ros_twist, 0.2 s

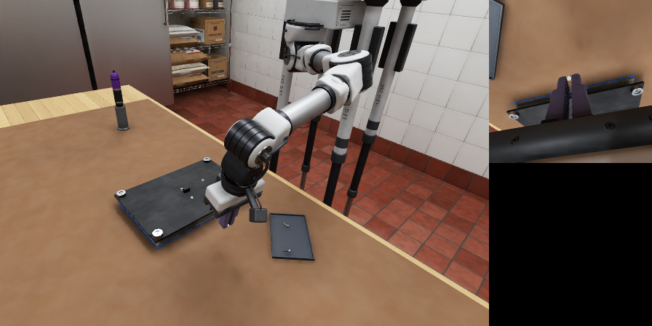R 791 278 86, -3 -26 -97, 100 -4 -2, 6. Base. Camera 1101 641 529, -59 -61 -52, -74 67 6

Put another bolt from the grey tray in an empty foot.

twist: {linear: {x: 0.148, y: -0.153, z: -0.003}, angular: {x: 0.97, y: -0.09, z: -0.69}}
gripper: {position: 0.003}
cmd_vel: {linear: {x: 0.000, y: 0.000}, angular: {z: 0.00}}
